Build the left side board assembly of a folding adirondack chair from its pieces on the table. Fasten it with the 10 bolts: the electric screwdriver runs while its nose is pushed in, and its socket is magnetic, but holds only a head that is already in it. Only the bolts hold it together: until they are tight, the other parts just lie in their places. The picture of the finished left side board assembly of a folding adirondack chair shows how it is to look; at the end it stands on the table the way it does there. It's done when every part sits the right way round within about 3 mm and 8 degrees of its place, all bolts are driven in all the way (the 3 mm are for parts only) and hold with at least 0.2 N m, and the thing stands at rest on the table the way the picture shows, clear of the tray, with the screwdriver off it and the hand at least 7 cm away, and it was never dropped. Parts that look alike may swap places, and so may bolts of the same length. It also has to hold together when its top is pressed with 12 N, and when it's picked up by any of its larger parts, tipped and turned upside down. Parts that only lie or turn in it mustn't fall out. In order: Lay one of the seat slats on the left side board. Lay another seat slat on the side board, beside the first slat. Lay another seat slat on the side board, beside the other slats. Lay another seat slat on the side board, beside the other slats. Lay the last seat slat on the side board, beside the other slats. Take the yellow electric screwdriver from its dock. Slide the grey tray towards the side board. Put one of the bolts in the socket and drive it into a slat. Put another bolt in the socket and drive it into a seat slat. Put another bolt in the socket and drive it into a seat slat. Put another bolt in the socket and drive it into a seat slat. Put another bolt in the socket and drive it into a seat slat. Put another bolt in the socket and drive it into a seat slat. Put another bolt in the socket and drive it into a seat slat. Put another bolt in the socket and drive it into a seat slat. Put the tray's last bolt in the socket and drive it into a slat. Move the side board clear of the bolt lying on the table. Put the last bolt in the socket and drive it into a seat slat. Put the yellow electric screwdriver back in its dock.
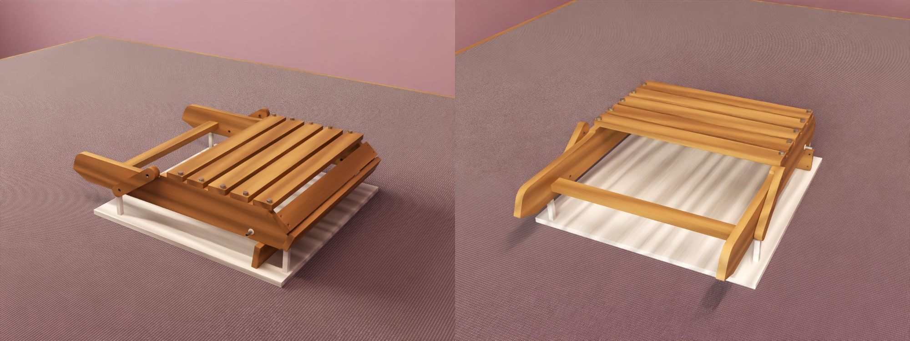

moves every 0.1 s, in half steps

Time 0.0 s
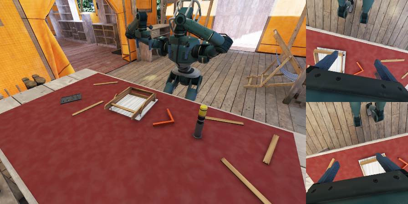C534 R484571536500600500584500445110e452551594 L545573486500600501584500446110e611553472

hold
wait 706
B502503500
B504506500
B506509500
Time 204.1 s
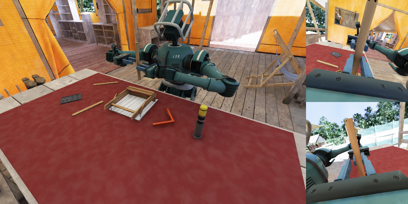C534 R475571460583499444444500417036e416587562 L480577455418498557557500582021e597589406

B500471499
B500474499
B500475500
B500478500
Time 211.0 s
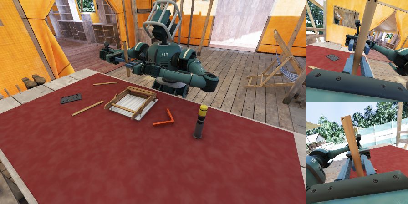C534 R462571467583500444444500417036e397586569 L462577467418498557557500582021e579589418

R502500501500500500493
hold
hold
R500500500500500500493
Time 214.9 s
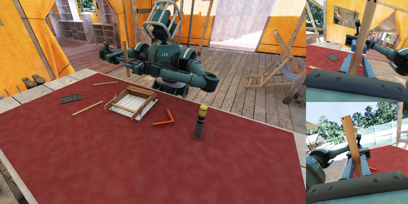C534 R462571467583500444444500417021e397586569 L463577467418498557557500582032e579589418

R499500502 L519500487498500499500
R496500502 L531502479498500496500
R495508503503500505500 L546506468493500489500
R497520503510498513500 L558510457487500478500
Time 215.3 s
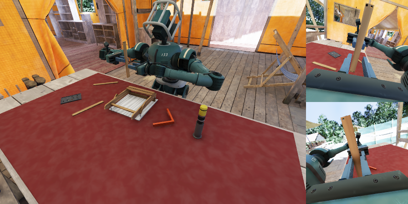C534 R462572468583503444444500417021e397586569 L470578461418504557557500582032e586588419

R503540503518496526500 L568516448479500463500
R508562499526496538500 L579524441472500453500
R517580496534494550500 L586528436469498444500
R522590493539494556500e504440446 L588530436467498443500
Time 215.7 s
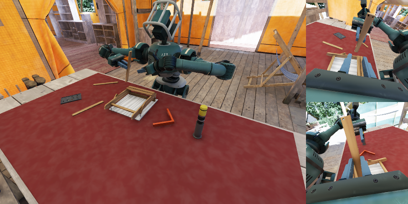C534 R464586468579537452447501415021e397580565 L487583449426542552556497583032e600575424

R523594491542494559500 L590528435465498442500e525450524
R521592494540494558500 L594528433465498442500
R518588497540492558500 L595526431465496442500
R517588499542490559500 L599528427464496440500
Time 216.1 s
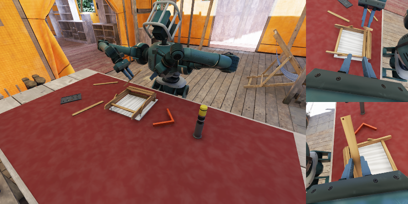C534 R468605466557578473451506413021e400567549 L506588435449579535552495585032e604567428

R517586499544490559500e551430388 L600524425464496440500e496466507
R517584499543490558500 L599520427464498440500
R516576500540492552500 L590516435464498446500
R514568502536492547500 L580514440468498452500
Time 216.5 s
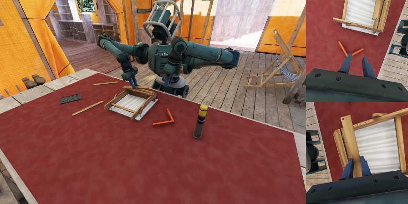C534 R471622466523597504452515413021e412555525 L525592420484598512548498587032e604562430

R512546502526494535500 L560510454476498464500
R509528502517494523500 L539506470484498476500
R504514501509498511500 L519502484490500487500
L506500492
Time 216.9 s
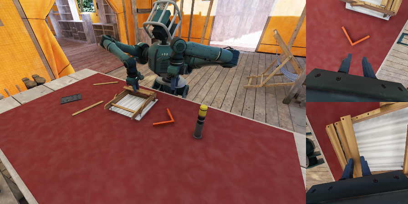C534 R473627466508598516452518414021e422553513 L532593415499600501547499588032e603560430

R500500500500500500500
hold
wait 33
R500502500
R500504500
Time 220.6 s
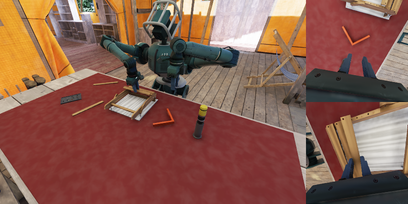C534 R473627466508598516453518414021e422553513 L532593415499600501547499588032e603560430

R500510500
R502516501497500500500
R502518501
R500516500
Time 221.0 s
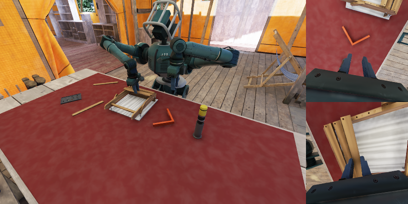C534 R473630467508599514453517413021e421554512 L532593415499600501547499588032e603560430

R498512499
R498508499498498499500
R500506500
R500504500500500500500
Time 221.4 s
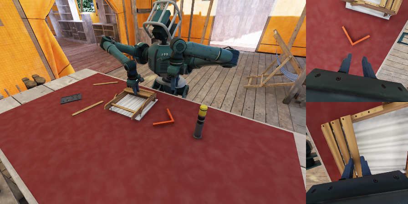C534 R473632466509599514454516413021e421555512 L532593415499600501547499588032e603560430

hold
hold
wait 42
R500500500500500500515
R500500500500500500506
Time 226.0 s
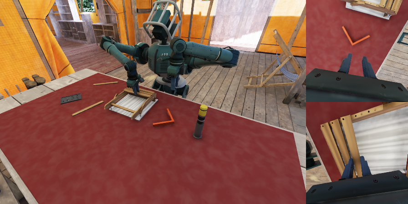C534 R473632466508599514453516413023e421555512 L532593415499600501547499588032e603560430

hold
hold
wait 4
R500498500
R501492498
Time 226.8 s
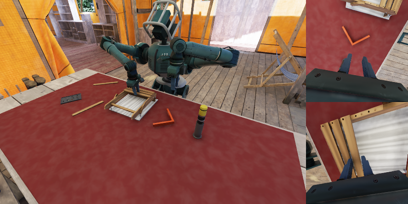C534 R473632466508599514453516413027e421555512 L532593415499600501547499588032e603560430

R501482498e505486504
R500472500
R493466505500498500509
R483466514498496499500
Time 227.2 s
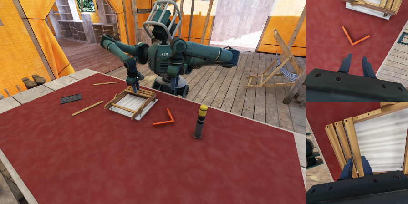C534 R473627467508599514454516413028e421553514 L532593415499600501547499588032e603560430

R465476528497494500500
R448488545497490500500
R435500555497486500500
R428508560496484499500e450508581
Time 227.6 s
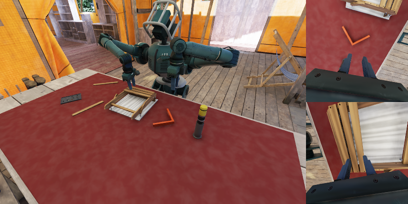C534 R463624475507599512460514410036e413552525 L532593415499600501547499588032e603560430

R423512563496482499500
R422512565496482502500
R423512566496484502500
R422510570496484502500
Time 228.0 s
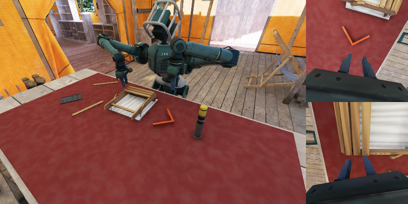C534 R447626489506599509471511405036e404557545 L532593415499600501547499588032e603560430

R423508569497482500500e476532606
R424508564499482502500
R425508560497484503500
R421510562496484502500
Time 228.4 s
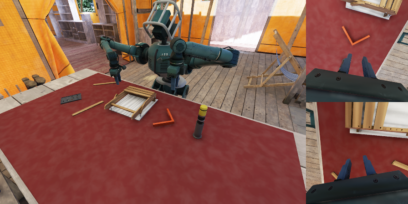C534 R431628502505600507483508402036e400565567 L532593414499600501547499588032e603560430

R419512565497484500500
R420512566499484502500
R419512565497482503500
R417512563496482502500
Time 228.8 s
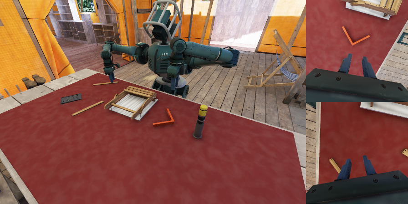C534 R415631516504600505496505400036e403577587 L532593415499600501547499588032e603560430

R416514565496484502500
R419518565497484503500
R419520565497484503500
R420520563497484503500
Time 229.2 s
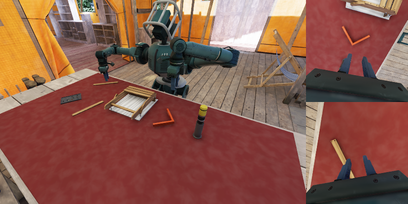C534 R398634530502600502508502400036e410589602 L532593415499600501547499588032e603560430

R428520560497484503500
R436518556497486503500
R452514544500490503500e519524521
R467512530500494503500 Le500492503
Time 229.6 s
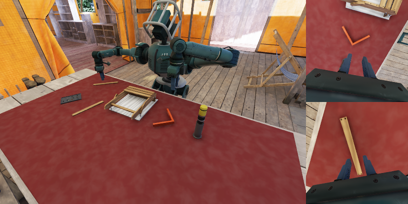C534 R385638542501600500517500402036e415594609 L532593415499600501547499588032e603560430

R481506513
hold
hold
R500500500
hold
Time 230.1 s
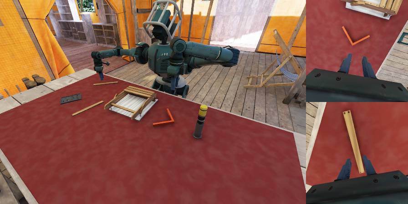C534 R383639544500600500519500402036e416595610 L532593415499600501547500588032e603559430

hold
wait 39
R500504500
R498512499
R498526499500498500500
